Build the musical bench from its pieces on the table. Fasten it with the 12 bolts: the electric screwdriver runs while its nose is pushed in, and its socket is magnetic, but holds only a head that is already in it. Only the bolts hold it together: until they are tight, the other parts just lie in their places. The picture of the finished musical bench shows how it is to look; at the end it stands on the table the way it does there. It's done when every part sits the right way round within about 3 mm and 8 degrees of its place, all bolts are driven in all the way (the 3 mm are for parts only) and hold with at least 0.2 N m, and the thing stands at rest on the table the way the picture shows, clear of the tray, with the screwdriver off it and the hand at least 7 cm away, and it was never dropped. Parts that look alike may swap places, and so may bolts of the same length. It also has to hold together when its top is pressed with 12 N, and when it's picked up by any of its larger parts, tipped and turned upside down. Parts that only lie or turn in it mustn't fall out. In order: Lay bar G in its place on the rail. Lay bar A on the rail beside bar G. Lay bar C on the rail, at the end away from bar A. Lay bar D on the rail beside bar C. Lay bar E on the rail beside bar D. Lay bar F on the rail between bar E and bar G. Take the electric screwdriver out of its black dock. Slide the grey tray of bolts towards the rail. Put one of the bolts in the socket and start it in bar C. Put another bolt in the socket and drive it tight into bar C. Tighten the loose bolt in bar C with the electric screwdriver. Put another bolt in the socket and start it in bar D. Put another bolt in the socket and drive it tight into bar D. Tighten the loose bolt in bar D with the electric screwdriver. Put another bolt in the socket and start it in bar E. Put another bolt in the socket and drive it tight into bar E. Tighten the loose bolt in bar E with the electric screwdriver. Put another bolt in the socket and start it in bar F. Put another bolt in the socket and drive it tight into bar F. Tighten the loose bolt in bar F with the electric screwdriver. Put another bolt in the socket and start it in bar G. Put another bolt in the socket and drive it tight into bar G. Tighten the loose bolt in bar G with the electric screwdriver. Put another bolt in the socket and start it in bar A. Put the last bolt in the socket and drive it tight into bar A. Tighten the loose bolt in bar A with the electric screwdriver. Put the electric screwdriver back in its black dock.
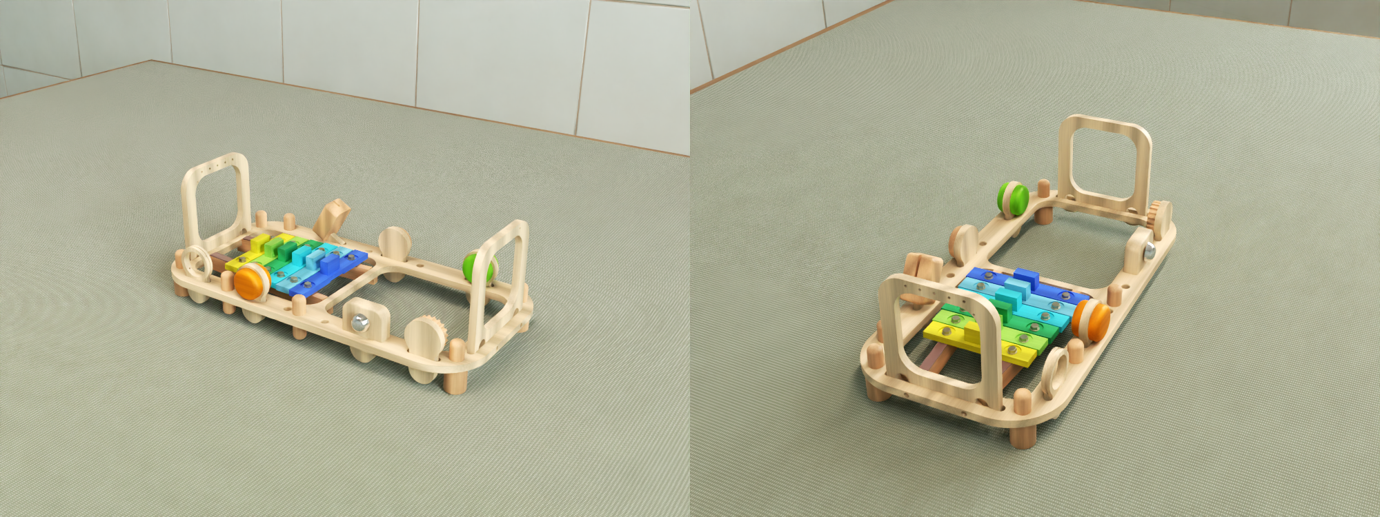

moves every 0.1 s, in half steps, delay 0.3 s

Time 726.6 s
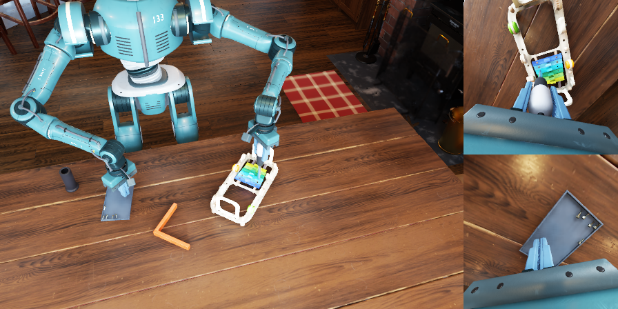C546 R410769449503600498442500419002e340696473 L528736464500600499445501584034e547673538

hold
hold
hold
hold
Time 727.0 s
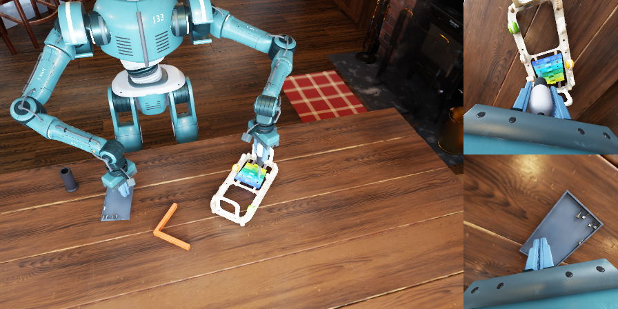C546 R410769449503600498442500419002e340696473 L528736464500600499445501584034e547673538

hold
hold
hold
hold
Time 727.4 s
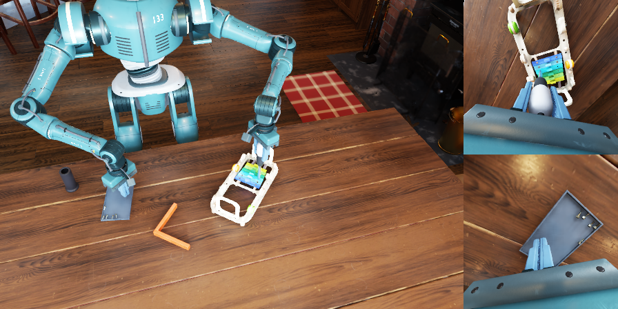C546 R410769449503600498442500419002e340696473 L528736464500600499445501584034e547673538

hold
hold
hold
hold
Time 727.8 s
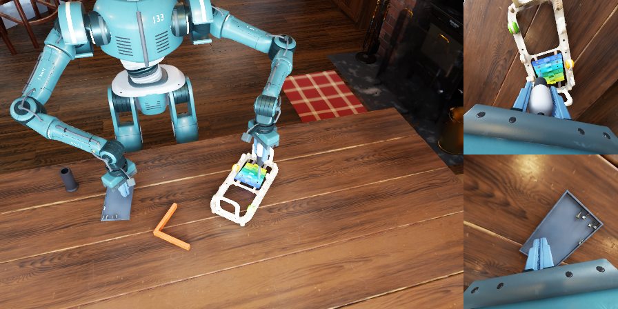C546 R410769449503600498442500419002e340696473 L528736464500600499445501584034e547673538

hold
hold
hold
hold
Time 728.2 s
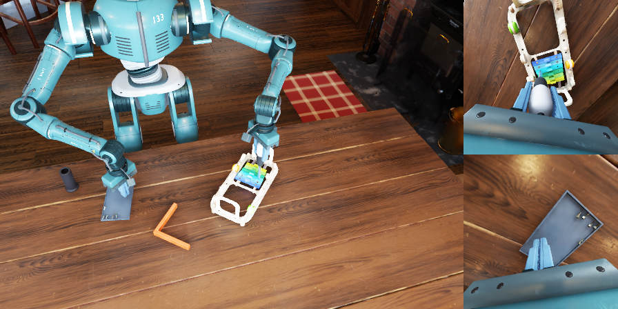C546 R410769449503600498442500419002e340696473 L528736464500600499445501584034e547673538

hold
hold
hold
hold
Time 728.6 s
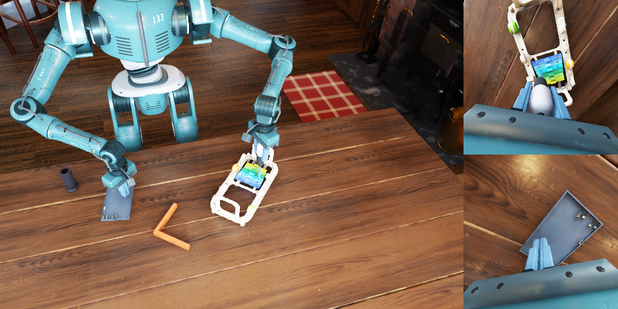C546 R410769449503600498442500419002e340696473 L528736464500600499445501584034e547673538

hold
hold
hold
hold
